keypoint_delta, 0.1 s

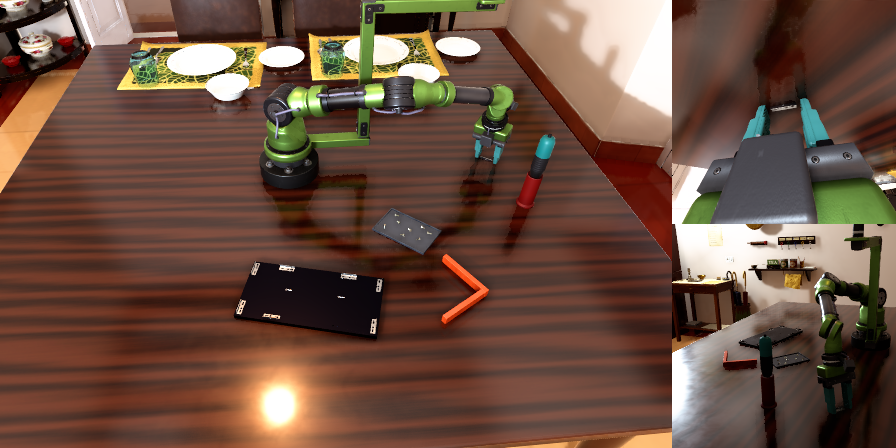R 451 850 1156, 12 98 17, -82 0 57, 46. Camera 865, 0 70 71, 100 0 0

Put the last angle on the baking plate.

R500500500480500514520500486
